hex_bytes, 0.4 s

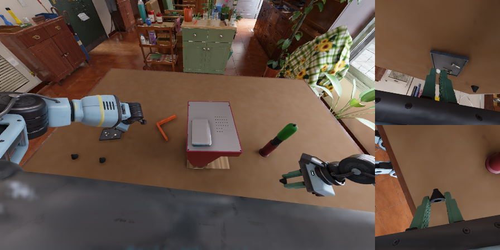R 404 539 126, -35 94 6, 28 5 96, 28. L -382 553 413, -70 70 15, -10 10 -99, 8. Base. Camera 605, 0 79 61, 100 0 0

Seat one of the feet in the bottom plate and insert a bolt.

A3D8944D987F86DBC8C508F176C4248B7A4A571F00800800800
